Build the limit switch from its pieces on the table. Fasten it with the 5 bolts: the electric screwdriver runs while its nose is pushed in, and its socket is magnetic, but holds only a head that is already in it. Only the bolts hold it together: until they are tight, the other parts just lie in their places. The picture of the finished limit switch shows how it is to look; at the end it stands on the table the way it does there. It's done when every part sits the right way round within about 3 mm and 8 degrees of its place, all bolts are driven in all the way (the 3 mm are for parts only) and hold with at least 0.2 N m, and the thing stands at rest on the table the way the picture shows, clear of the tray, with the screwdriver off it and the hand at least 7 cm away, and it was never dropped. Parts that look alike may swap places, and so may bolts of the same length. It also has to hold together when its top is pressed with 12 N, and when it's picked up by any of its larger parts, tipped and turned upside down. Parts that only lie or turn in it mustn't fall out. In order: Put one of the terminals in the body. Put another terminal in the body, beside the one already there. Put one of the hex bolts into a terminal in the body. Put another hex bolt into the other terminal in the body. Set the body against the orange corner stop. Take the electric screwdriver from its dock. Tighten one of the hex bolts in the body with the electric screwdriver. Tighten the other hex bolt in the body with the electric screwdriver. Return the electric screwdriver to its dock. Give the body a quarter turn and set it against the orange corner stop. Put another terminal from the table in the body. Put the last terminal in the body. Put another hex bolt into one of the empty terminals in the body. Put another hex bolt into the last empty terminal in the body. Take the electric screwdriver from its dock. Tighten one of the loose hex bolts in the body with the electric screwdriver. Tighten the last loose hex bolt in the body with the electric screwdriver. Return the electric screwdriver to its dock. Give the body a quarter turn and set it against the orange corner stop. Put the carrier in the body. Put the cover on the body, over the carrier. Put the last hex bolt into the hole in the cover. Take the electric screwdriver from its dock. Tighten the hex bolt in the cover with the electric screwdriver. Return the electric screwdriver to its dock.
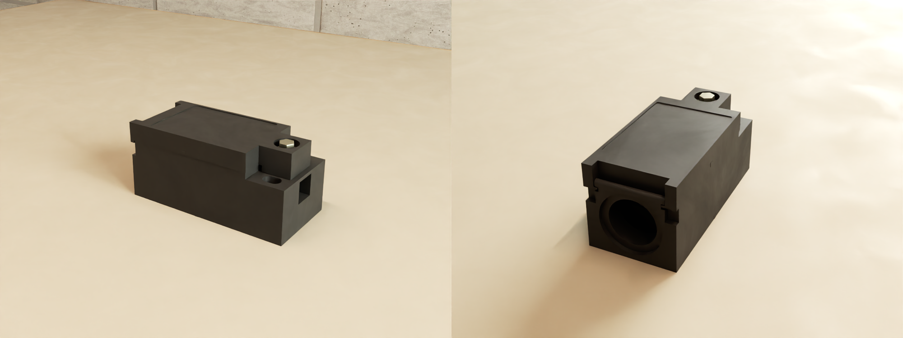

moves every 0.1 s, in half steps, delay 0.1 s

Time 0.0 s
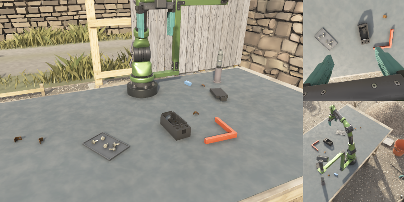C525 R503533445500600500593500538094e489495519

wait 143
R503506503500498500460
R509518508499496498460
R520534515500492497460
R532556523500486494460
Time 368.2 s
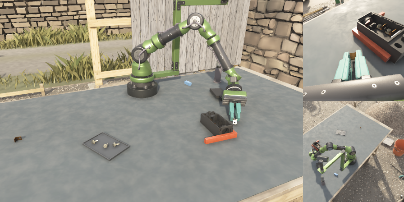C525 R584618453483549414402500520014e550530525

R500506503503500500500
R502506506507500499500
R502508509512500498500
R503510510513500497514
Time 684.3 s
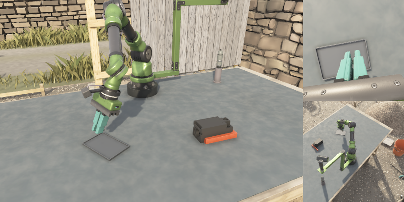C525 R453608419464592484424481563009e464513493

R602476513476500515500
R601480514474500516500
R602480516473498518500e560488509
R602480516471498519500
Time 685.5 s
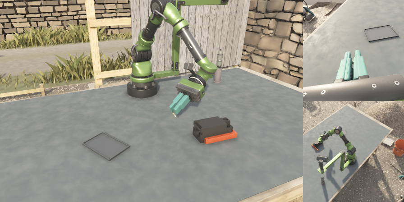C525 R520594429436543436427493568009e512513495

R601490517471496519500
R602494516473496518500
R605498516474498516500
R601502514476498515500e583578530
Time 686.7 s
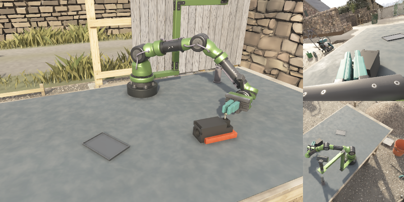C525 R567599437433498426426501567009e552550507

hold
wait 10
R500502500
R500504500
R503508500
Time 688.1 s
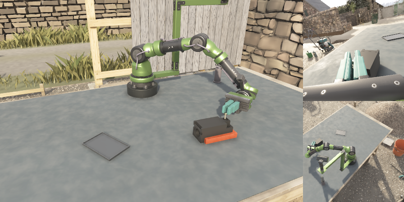C525 R567599437433499426426501567009e552550507

R503508500
R503508500
R503506500
R503506500
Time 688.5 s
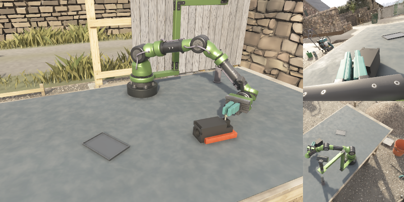C525 R568601437433499426426501567009e553552507

hold
R500504500
R500506500
R501506502
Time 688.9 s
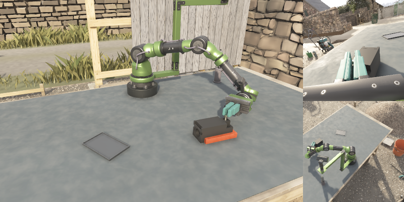C525 R568602437433499426426501567009e553553507

R503506500
R503506500
hold
hold
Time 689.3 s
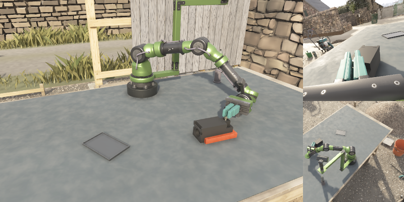C525 R568603437433498426426501567009e553554507

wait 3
R498502501
R498504501500500500514
R498502501500500500505
hold
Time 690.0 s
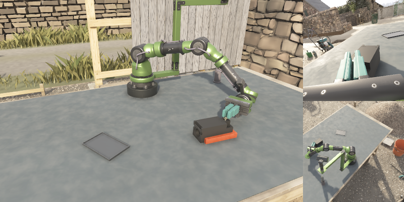C525 R568604437433498426426501567009e553554507

hold
hold
hold
hold
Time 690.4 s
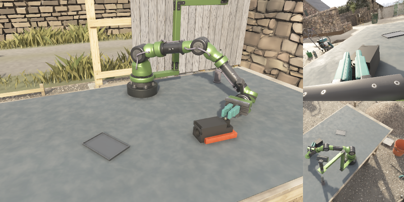C525 R568604437433499426426501567014e553554507

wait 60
R500492500
R500476497499500498500
R502462509501500489500e487458497
R506452529502500475500
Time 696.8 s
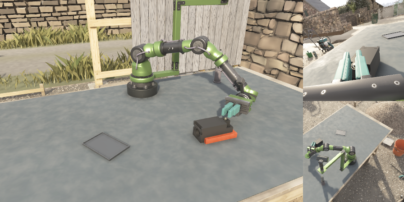C525 R568602437433499426426501567014e553552507

R512450552503502461540
R516456572505504446540
R520464583507510440540
R520470580509514440540
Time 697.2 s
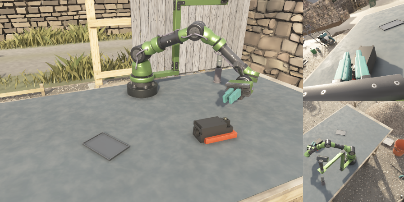C525 R570591447435519426429520568014e547535509

R519476575511518438540e454444495
R518480574512522440532
R516480572512528443500
R515482571515532446500
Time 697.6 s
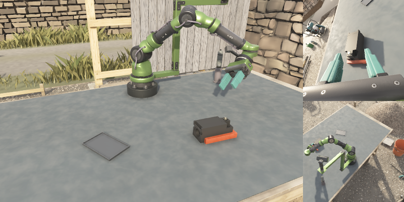C525 R574586464443553437453543577057e537522509

R515482571516536447500
R515484571517540452500e462478482
R515484571518544456500
R514482569518548459500
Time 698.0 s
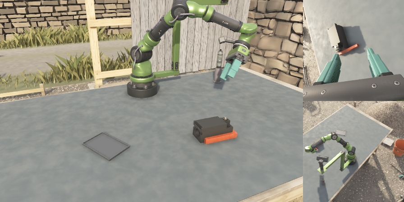C525 R578582480456579457493544589060e528515507

R515482571520552462500
R516484572521554466500
R516486575521558472500
R516486578522562479500e480498485
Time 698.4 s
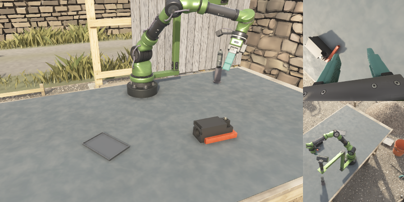C525 R581578495470594484538527589060e521512505

R519484581521564482500
R520484585520566486500
R521482590519568492500
R523480593517572496500e494492505
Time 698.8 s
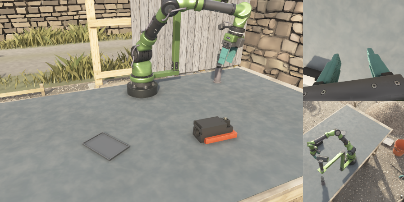C525 R585574513482598511577507563060e518511503

R524482594514572498500
R521484597513572500500
R521484600510572499500
R521484600508570501500
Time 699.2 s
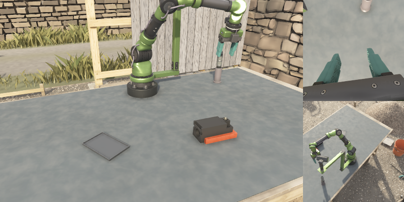C525 R590571533495596528599501516060e516508506

R522484601507566499500e491476542
R522484604509562498500
R523488606509558495500
R527496603509554492500
